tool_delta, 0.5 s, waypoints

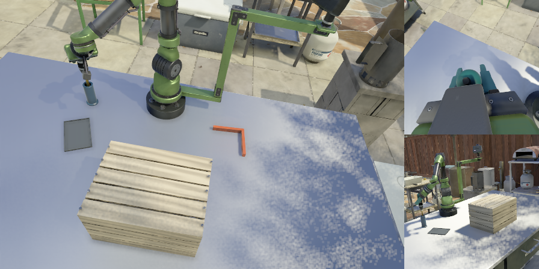R -380 626 836, -38 71 59, 84 0 54, 39. Camera 840, 9 77 63, 99 -12 0

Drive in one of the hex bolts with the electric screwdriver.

R551496415500500500490
